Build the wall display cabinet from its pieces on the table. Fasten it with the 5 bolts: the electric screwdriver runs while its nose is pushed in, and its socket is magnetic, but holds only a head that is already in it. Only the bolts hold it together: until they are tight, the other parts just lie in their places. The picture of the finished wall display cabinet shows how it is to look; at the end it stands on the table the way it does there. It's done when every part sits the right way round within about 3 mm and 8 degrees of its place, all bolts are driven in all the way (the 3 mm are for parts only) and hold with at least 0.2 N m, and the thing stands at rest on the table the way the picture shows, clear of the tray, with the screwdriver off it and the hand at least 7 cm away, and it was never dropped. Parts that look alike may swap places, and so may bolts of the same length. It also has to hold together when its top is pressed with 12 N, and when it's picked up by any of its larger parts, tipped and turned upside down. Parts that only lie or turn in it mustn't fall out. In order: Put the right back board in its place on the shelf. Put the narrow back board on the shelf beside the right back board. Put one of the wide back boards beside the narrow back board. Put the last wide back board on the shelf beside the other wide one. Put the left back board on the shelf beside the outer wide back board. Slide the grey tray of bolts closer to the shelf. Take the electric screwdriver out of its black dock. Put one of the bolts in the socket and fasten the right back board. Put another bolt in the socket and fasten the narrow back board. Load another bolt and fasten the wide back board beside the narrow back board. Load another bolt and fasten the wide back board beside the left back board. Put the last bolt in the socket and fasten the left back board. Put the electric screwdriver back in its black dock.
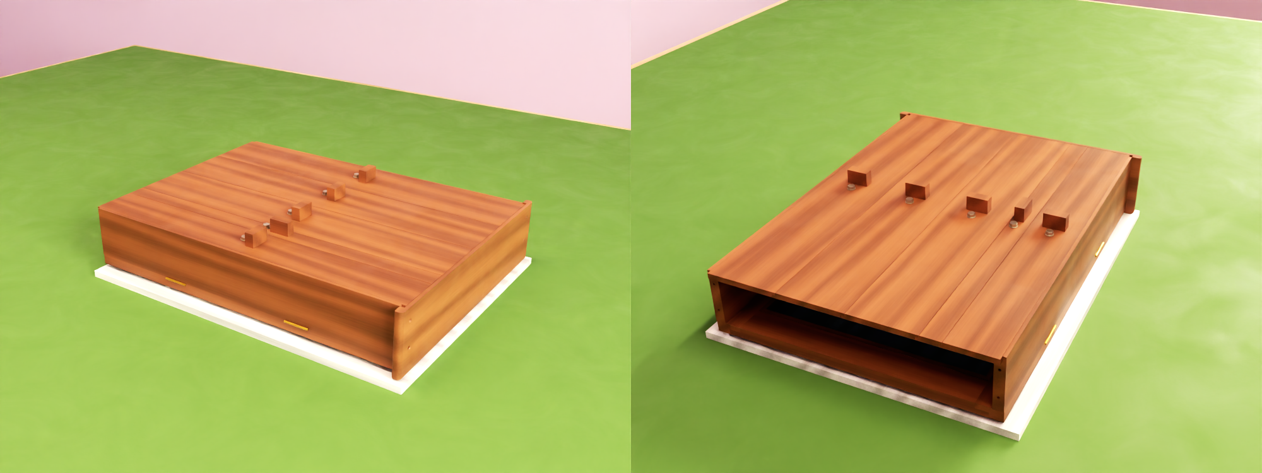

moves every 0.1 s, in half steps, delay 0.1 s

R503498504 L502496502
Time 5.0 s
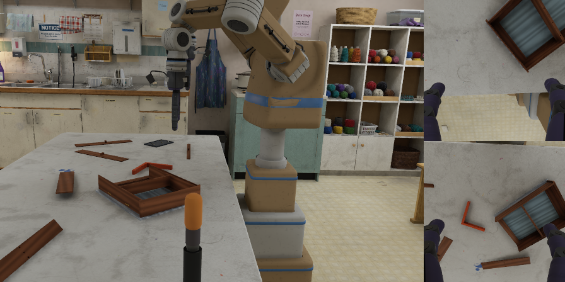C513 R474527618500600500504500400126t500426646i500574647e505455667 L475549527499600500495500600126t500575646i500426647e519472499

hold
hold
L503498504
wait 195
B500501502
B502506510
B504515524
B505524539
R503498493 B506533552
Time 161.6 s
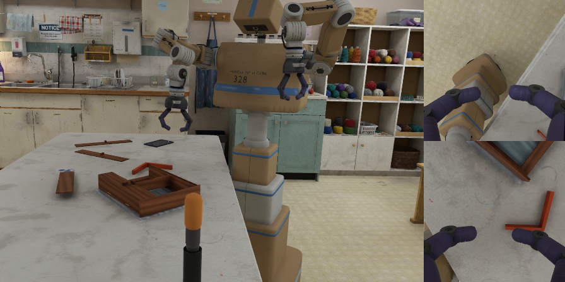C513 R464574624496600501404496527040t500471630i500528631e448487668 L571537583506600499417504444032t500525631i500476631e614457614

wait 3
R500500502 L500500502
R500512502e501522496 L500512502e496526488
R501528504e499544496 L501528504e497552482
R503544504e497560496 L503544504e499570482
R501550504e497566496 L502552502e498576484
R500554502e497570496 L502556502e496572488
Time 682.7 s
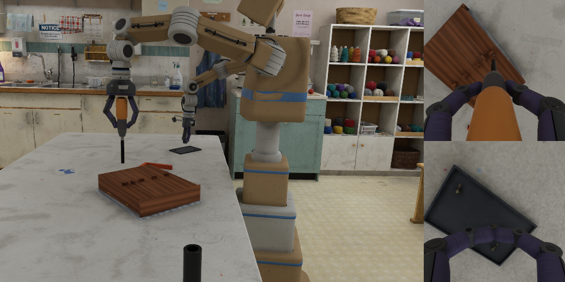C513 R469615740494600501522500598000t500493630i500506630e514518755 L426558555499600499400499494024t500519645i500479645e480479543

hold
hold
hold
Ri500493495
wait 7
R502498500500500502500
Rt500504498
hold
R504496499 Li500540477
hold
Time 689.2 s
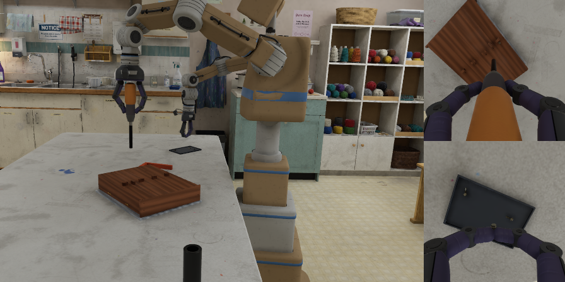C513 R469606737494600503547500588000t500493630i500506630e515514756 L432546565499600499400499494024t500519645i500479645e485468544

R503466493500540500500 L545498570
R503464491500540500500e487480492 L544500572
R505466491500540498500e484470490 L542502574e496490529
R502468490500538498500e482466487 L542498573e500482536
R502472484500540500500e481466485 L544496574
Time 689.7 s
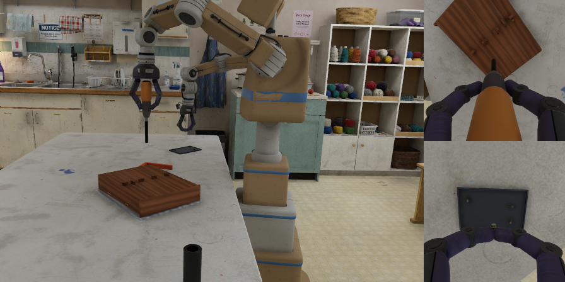C513 R469598735495600505573500568000t500493630i500506630e513509756 L441546582499600500400499494024t500519645i500479645e486465548

R503476479500540500500 L546498572
R504482475500540500500i500492494e481480481 L546496572502500500500
R506490471500538500500 L543492570
R505494467500538500500e476484473 L544492574
R505498467500538498500 L543496570e504504550
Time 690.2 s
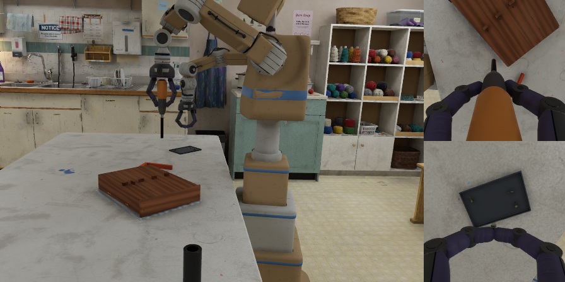C513 R468593730497600506593500538000t500493630i500506630e510503753 L452546602499600500400499494024t500519645i500479645e485462558

R503496465500540500500e478498473 L540498565
R505498467500540500500e478492473 L535504553e504512542
R501492467500540500500 L527506544
R503498467500540498500e479492471 L523520531
R498490464500540500500 L513520520
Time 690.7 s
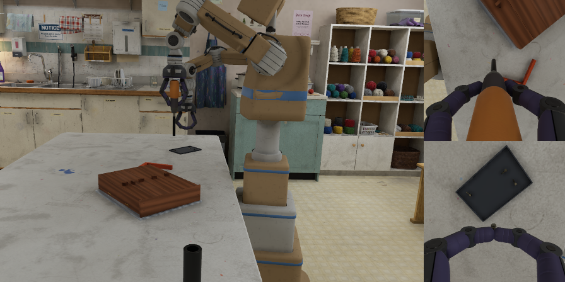C513 R468593720500600507600500499000t500493630i500506630e505501747 L463547620500600500400500494024t500519645i500479645e485463569

R501492465500540500500 L507522507502500500500
R505496467500538500500e484496474 L504512499
R505496465500538500500 Le504508499
R505496465500540500500e484496472 L504494497
R507498467500540500500 Le508510499
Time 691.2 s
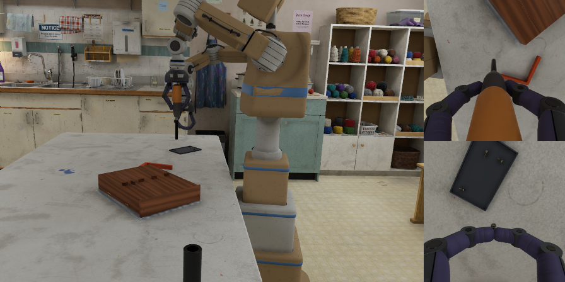C513 R467592712502600506593500463000t500493630i500506630e501499741 L464551623500600500400500494023t500519645i500479645e483464572

R501490465500540500500e484490472
R505498467500538498500e485492470
R502492463500540500500 Le504502501
R507498465500540500500e488506478
R507500469500538500500
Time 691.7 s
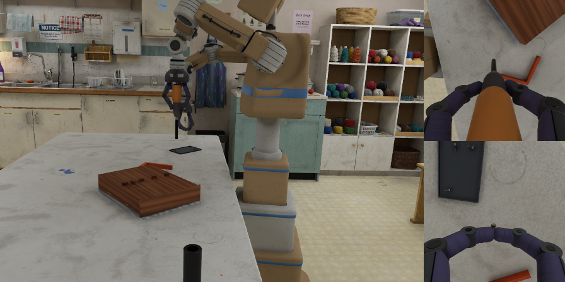C513 R466591703505600505573500432000t500493630i500506630e497499735 L464551623500600501400500494023t500519645i500479645e483465572

R501494467500538502500e488490472
R503498469500538500500 Le504504501
R503496469500540500500e491502479
R508498470500540500500
R505492469500540500500
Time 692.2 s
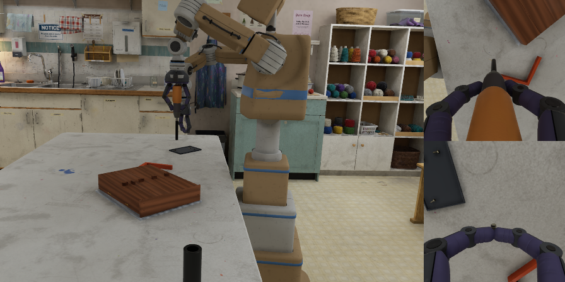C513 R467592695506600503545500410000t500493630i500506630e495499730 L464552623500600500400500494023t500519645i500479645e483466572

R507496467500540500500e490498475
R505498465500540500500 Le502502502
R505498467500538500500e492502477
R507498469500540498500 Le504508501
R503492467500540500500e492496477
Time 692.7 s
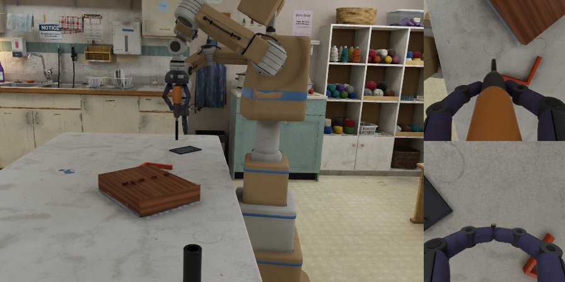C513 R467592688507600501510500400000t500493630i500506630e493500725 L464552623500600500400500494023t500519645i500479645e483465572

R507498467500538498500e492496473
R503490465497538496500 Le500500502
R503494465497538492500e494508475
R505498467496538488500 Le502508500
R501494465494536487500e494508473
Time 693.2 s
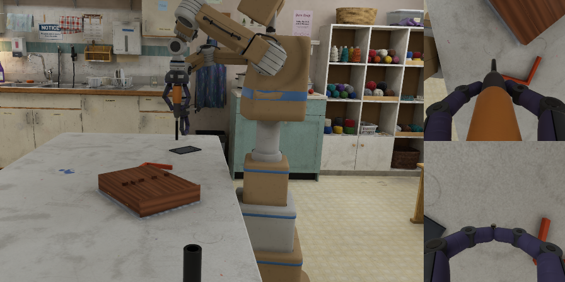C513 R468591680510599497474500403000t500493630i500506630e492500720 L465552623500600500400500494023t500519645i500479645e483465572

R505500469493534483500 Le502508502
R499492468491532481500
R504500471489530479500
R504494471487532480500e498506484
R506498471485532482500
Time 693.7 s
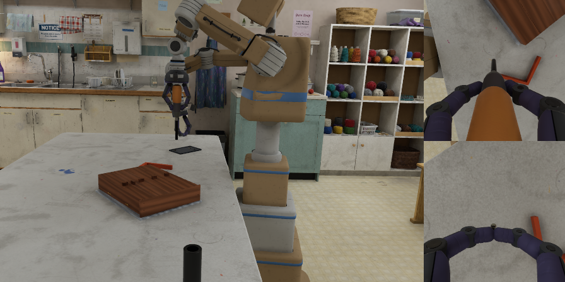C513 R468591672523596485446500416000t500493630i500506630e491504714 L464551623500600501400500494023t500519645i500479645e484465571

R504498471483530482500
R504498471483530482500
R504498471483530482500
R506498471481532485500
R505500469479532485500
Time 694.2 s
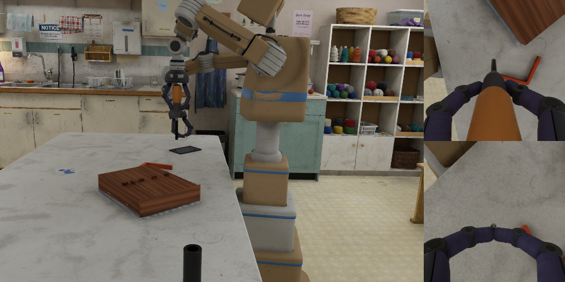C513 R468591664532588465424501434000t500493630i500506630e491509714 L464551623500600501400500494023t500519645i500479645e484465571

R506498471478530487500
R506498471478532487500
R508498470478532489500
R508498470476532490500
R508496470476530491500
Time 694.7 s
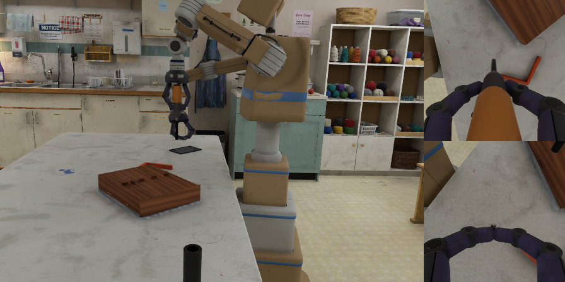C513 R470592656528575440409501459000t500493630i500506630e495520724 L464551623500600501400500494023t500519645i500479645e484465571

R507496469475532494500
R508498470475532494500
R508498470475532496500
R507498469475532498500
R505498469473532498500
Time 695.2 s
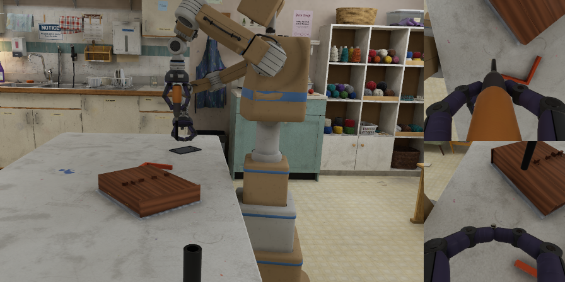C513 R471592648512559420401501486000t500493630i500505630e505534734 L464551623500600501400500494023t500519645i500479645e484465571

R505498467474532500500
R505498467474532502500
R505498467474532504500
R507498467474532504500t500503499e554552498
R507498467475530506500
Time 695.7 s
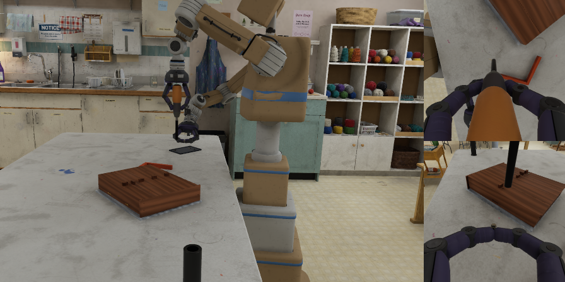C513 R472593639487539409401502514000t500493629i500505630e520549738 L464551623500600501400500494023t500519645i500479645e484465571

R507500469475532508500
R503500467475532508500
R499500468477532510500t500503498
R493502469478532512500t500505497i500494497
R489500467479530511500
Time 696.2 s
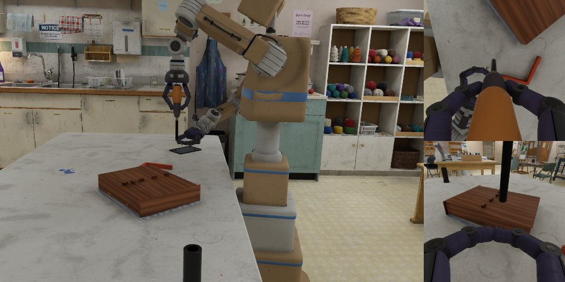C513 R472593631460517410409502541000t500493630i500504629e535562732 L464551623500600501400500494023t500519645i500479645e484466572

R485498466483526511500
R485498468487522510500
R493498479i500493497
hold
Ri500493496
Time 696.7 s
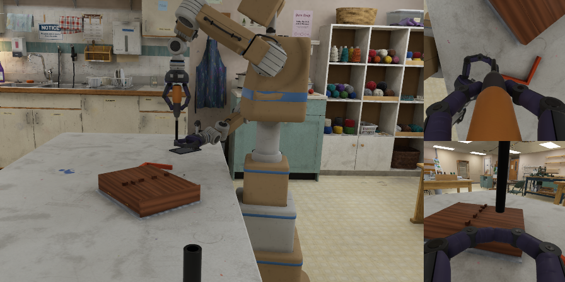C513 R468593624442502419419502558000t500494629i500504630e542570719 L464551623500600501400500494023t500519645i500479645e484466572

Rt500505497
Ri500493496
hold
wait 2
R499498494498502500500
R494500489
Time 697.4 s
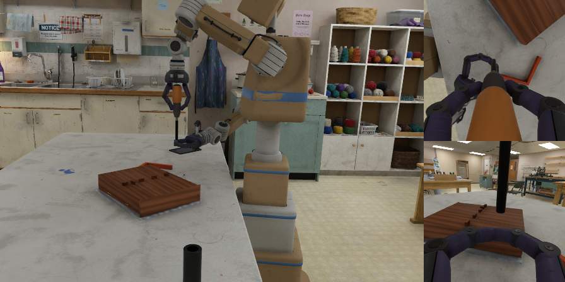C513 R469593624442502419419502558000t500494630i500504630e542570719 L464551623500600501400500494023t500519645i500479645e484466572

R494500487498502502500
R495498491
R497498492500502500500
R497498496
R500498498
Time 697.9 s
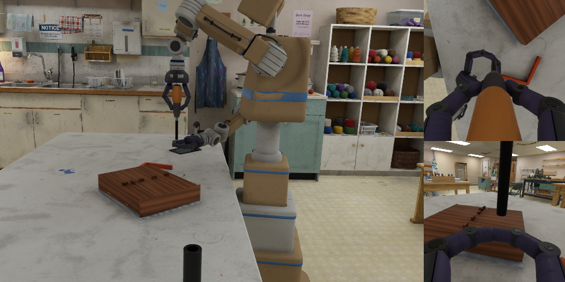C513 R467594621441500420420502559000t500494630i500504630e542571716 L464551623500600501400500494023t500519645i500479645e484466572

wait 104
Li500541476
hold
hold
hold
hold
hold
hold
hold
hold
hold
hold
hold
hold
hold
hold
hold
hold
hold
hold
hold
hold
hold
hold
B500502500
B498512502
B496526504
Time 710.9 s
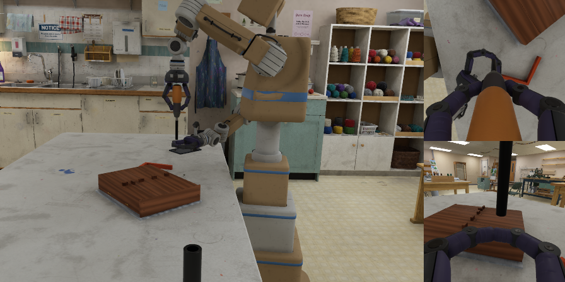C513 R466594621440500420420502560000t500494630i500504630e542571715 L464551623500600500400500494023t500519645i500479645e484466571

B494539506
B493545507
B493543506
B494534505
R501498508498500500500 B497519503
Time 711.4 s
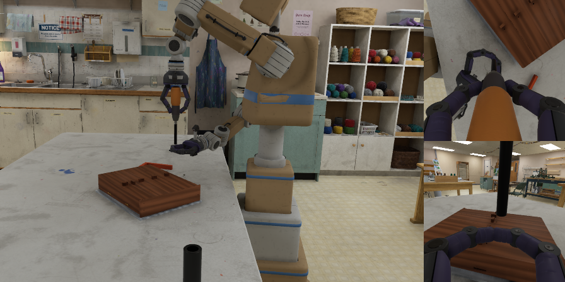C513 R468594598442501419419502558000t500494630i500504630e541571695 L465551600500600501400500491023t500519645i500479645e486466550

hold
hold
hold
hold
hold
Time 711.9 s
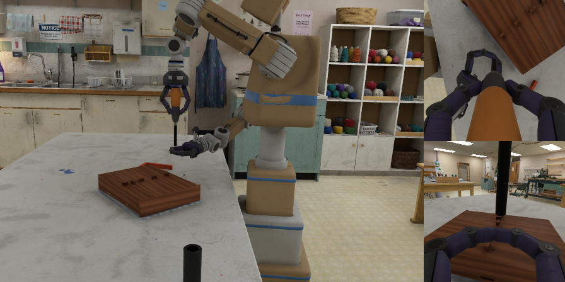C513 R468594595442500418418503558000t500494630i500504630e541571690 L466552597500600500400500491023t500519645i500479645e486466545

hold
hold
hold
hold
hold
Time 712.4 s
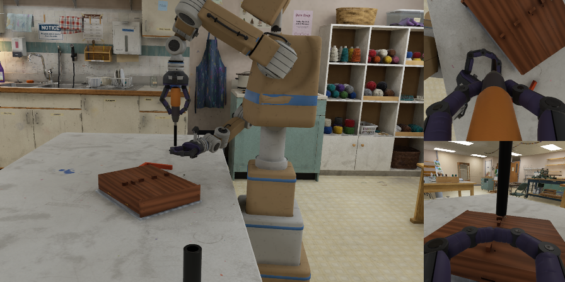C513 R468594594442500418418502558000t500494630i500504630e541571690 L466551596500600501400500491023t500519645i500479645e486466545

hold
hold
hold
hold
hold
hold
hold
hold
hold
Lt500472487
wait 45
R507498507 L502494500
R513498516 L502492500
R520498527502500502500 L504490499
R526496536505500503500 L504488499
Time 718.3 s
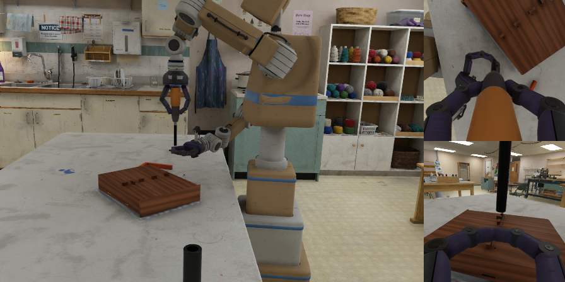C513 R469594596442500418418502558000t500494630i500504630e542571692 L466551596500600501400500491023t500519646i500480645e487465545

R526496536513500508500 L502488498
R523498531523498515500 L501488496
R518498524533496519500 L498492486
R515498516540496524500 L494498477
R510498513545494527500t500504498i500494497 L490502463
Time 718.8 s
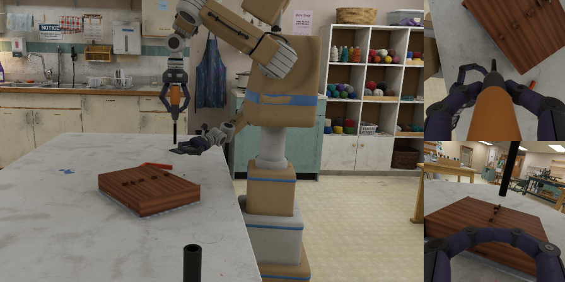C513 R475594605443510418418482555000t500494630i500504630e545569703 L465549594500600501400500491023t500519646i500479645e487464544

R506498513549492529500t500500499i500499498 L484504450
R502498512549488527500t500497500i500504500 L480508438
R500498510547486527500t500496501i500506501e461476522 L477510431
R500500510547484527500i500505501 L475512427
R502500510546484525500t500499500 L474510423
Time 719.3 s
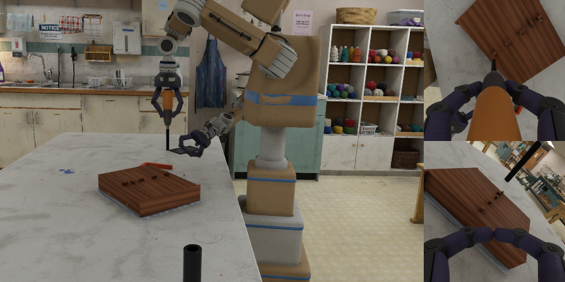C513 R475593609445528421424445534000t500491630i500507630e539564710 L460552581500600501400500491023t500519646i500480645e486466533

R502500512546482525500t500497500i500503500 L481506440
R502500512546480525500 L492502463
R502498512546478523500i500502500 L500498486
R502498512546474521500 L501496496
R500498510544472522500
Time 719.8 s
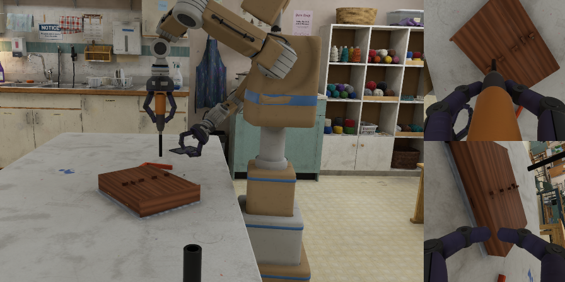C513 R474593612449548429438422492007t500488630i500511630e530558713 L456555568500600501400500491023t500519646i500480645e487468524

R500500510544472522500t500499500i500501500e443460495
R502500510543470520500t500497500i500504500
R500500510543468518500
R500502512541468516500
R500502512541466514500i500501500
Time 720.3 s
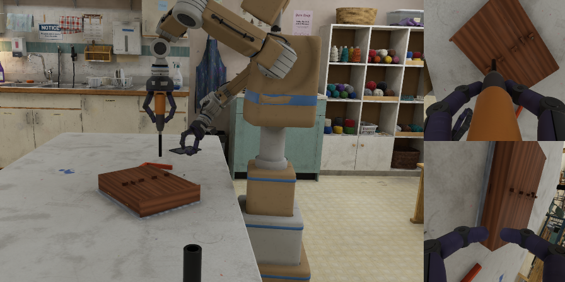C513 R473593615456567440464426443013t500485630i500515631e517548712 L455555568500600501400500491023t500519646i500480645e487468524

R500500512541462514500
R500500512540462512500
R500500514540460512500
R500500512538460510500
R500502512538458508500
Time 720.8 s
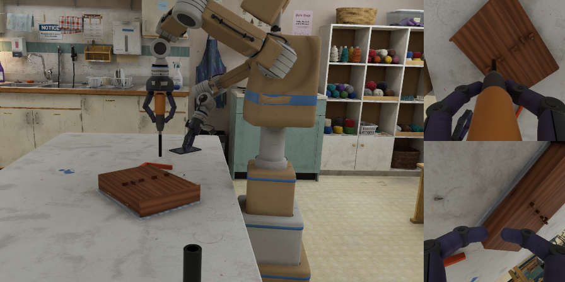C513 R473594617464580451494446416014t500485630i500515631e504537705 L455555568500600501400500491023t500519646i500480645e487468524

R502502512537456506500
R500500512535456505500
R500500510533454505500
R500500510531454503500e475456455
R500500510531454501500
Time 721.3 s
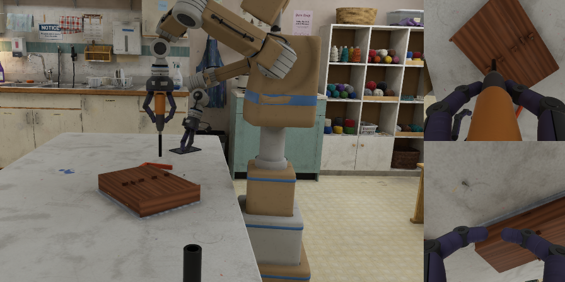C513 R472595620476592468537479410014t500485630i500515631e496527695 L455555568500600501400500491023t500519646i500480645e487468524

R500500512530452499500e479454453
R502502512530452497500e480450450
R500500512528450496500
R500500510525450494500e490454449
R500500512525450492500
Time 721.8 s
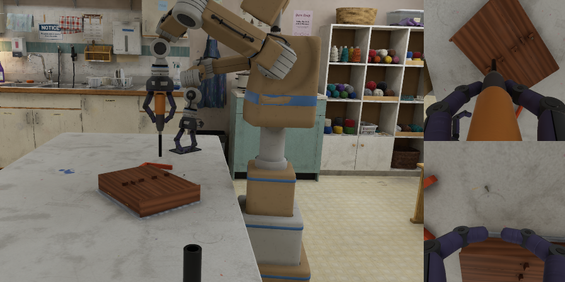C513 R472596622488598486574499432014t500485630i500515631e491515684 L455555568500600501400500491023t500519646i500480645e487468524

R498500512523452490500
R498504512521452489500
R500508512519456491500
R502516510515464494500
R501526508511474494500
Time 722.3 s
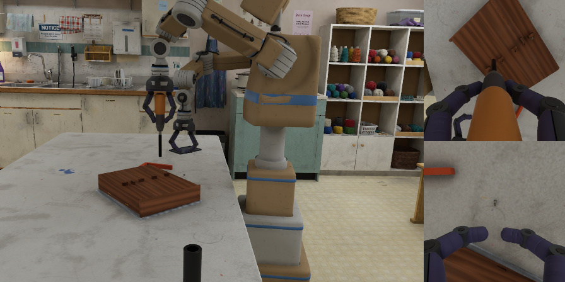C513 R472598624499600501594501466014t500485630i500515631e490509670 L455555568500600501400500491023t500519646i500480645e487468524

R503536506508484497500
R504542501
R502546502
R503550504
R505542503
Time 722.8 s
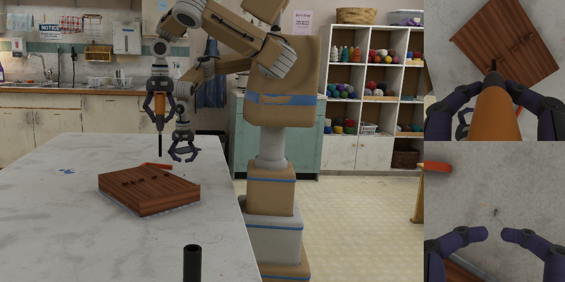C513 R472610625502600507598500479014t500485630i500515631e492514663 L455555568500600501400500491023t500519646i500480645e487468524

R504532499
R504518499
R504506501
hold
hold
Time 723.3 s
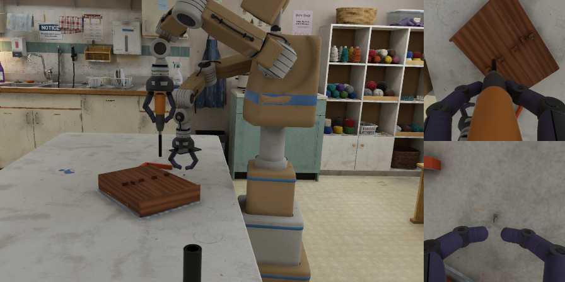C513 R472616625501600507598500478014t500485630i500515631e494520661 L455555568500600501400500491023t500519646i500480645e487468524

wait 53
Lt500472486
hold
hold
hold
hold
hold
hold
hold
hold
hold
hold
hold
hold
hold
hold
hold
hold
hold
hold
hold
hold
hold
hold
hold
hold
hold
hold
hold
hold
hold
hold
hold
hold
hold
hold
hold
hold
hold
hold
R503498508 B500500503
R506498513500502500500 B500500508
R507496517500506500500 B500500512
R507496521500508500500 B500500516
R508498525500508500500 B500500518
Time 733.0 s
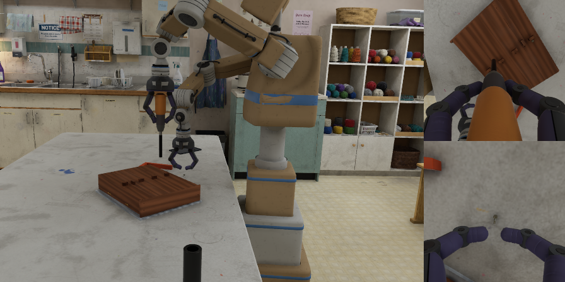C513 R472616625501600507598500479014t500485630i500515631e492519662 L456555566500600501401500489023t500519646i500480645e488468522

R508498523500506500500 B500500518
R507498521500506500500 B500500517
R507496517 B500500514
R504496514500504500500 B500500509
hold
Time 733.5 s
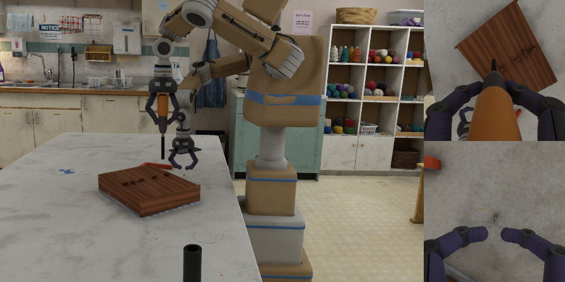C513 R472616624501600507598501479014t500485630i500515631e487520664 L459555560500600501401500483023t500519646i500480645e494468518

R503498504
hold
hold
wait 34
R503502504500502500500
R505514503500510500500
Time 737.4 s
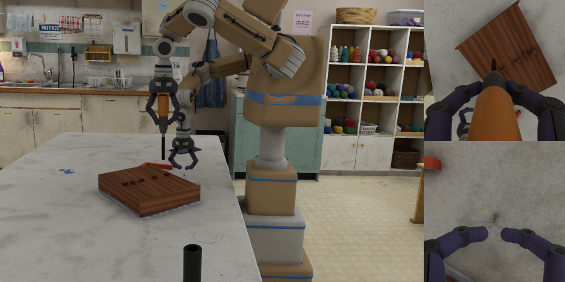C513 R472616625501600507598500479014t500485630i500515631e487520664 L459555559500600501402500482023t500519646i500480645e494468517

R507522505500516500500
R507526505500518500500
R505522505498516500500
hold
R502502502
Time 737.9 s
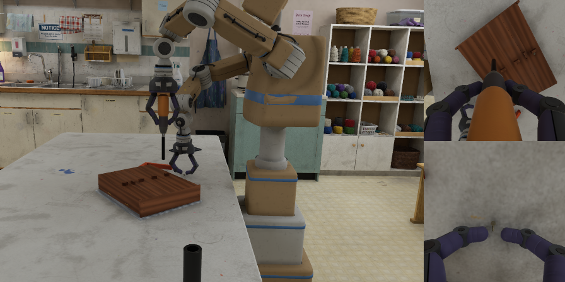C513 R472621625502600507595500468014t500485630i500515631e488524663 L459555559500600501402500482023t500519646i500480645e494468517

R502498502
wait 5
R502498502
R500502502
R500506502
R500506502
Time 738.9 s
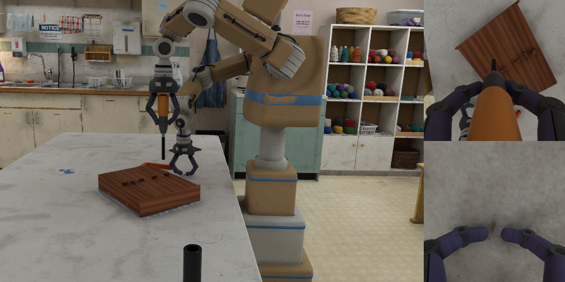C513 R472623625502600506594500466014t500485630i500515631e488525664 L459555559500600501402500482023t500519646i500480645e494468517

R502506502
R503506504
R502496502
hold
hold
